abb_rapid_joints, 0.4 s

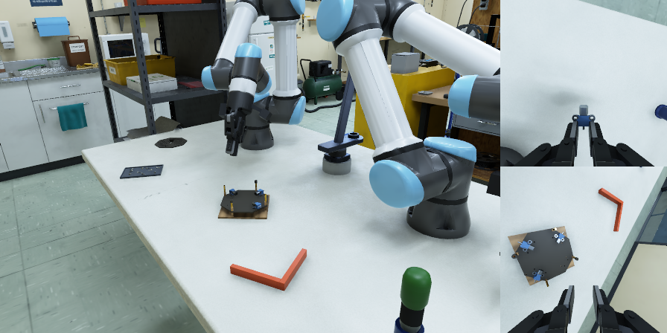R joints 36 4 123 159 91 89, 431 10 955, 44 29 -85, 68 52 52, 27. L joints -85 -32 144 114 83 15, 244 650 900, 12 2 -99, 98 16 12, 14. Camera 917 860 1295, -50 -78 -38, -83 55 -5
T_ROB_R: MoveAbsJ [35.9,4.3,123.3,158.9,90.7,88.8], vmax, fine, tool0;
T_ROB_R: g_MoveTo 26.6;
T_ROB_L: MoveAbsJ [-84.9,-31.9,144.3,114.5,83.2,14.8], vmax, fine, tool0;
T_ROB_L: g_MoveTo 14.0;

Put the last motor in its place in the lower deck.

T_ROB_R: MoveAbsJ [19.6,0.4,135.3,181.6,61.2,64.8], vmax, fine, tool0;
T_ROB_L: MoveAbsJ [-81.6,-45.7,146.6,99.8,72.8,-4.1], vmax, fine, tool0;
T_ROB_L: g_MoveTo 0.0;
